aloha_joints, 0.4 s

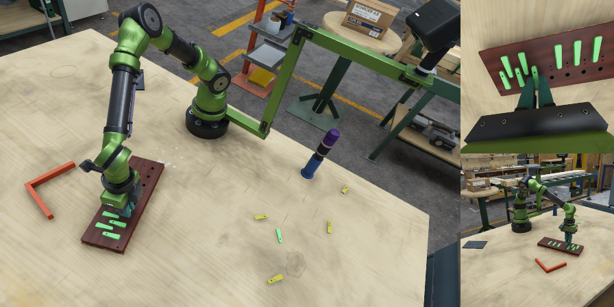R joints 25 46 47 93 -57 68 -94, 458 62 809, 0 0 -100, -94 -35 0, 11. Camera 654 378 1460, -62 -24 -74, -53 83 18
[0.428, 0.809, 0.813, 1.631, -0.990, 1.178, -1.648, 0.12]

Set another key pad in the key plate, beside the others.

[0.423, 0.816, 0.810, 1.631, -0.992, 1.171, -1.641, 0.00]
